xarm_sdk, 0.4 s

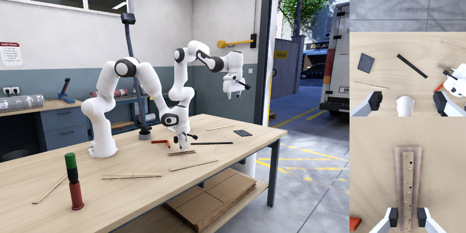R 429 18 798, -1 0 -100, 89 -45 0, 30. L 600 337 1122, 0 0 -100, 0 -100 0, 80. Camera 1359 -818 1316, -74 63 -23, 65 76 -3
right.set_servo_cartesian([429.2, 17.9, 798.1, -179.8, 0.2, 63.0])
right.set_gripper_position(314)
left.set_servo_cartesian([600.1, 337.2, 1121.7, -180.0, 0.1, 0.0])
left.set_gripper_position(850)

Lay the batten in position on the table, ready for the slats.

right.set_servo_cartesian([427.8, 16.7, 779.6, -180.0, 0.0, 63.0])
left.set_servo_cartesian([600.2, 337.1, 1121.7, -180.0, 0.1, 0.0])
